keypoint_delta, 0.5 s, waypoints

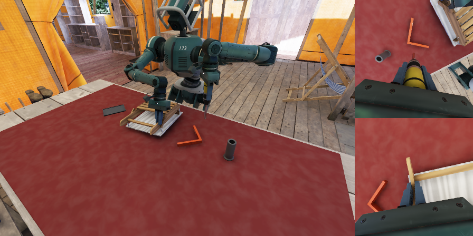R -112 504 687, -8 93 -35, -87 10 48, 8. L 131 341 667, 0 100 0, -17 0 98, 34. Base. Camera 598, -1 57 82, 100 2 0

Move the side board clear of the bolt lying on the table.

R513514495480503511493499503 L500499500506500467494500534
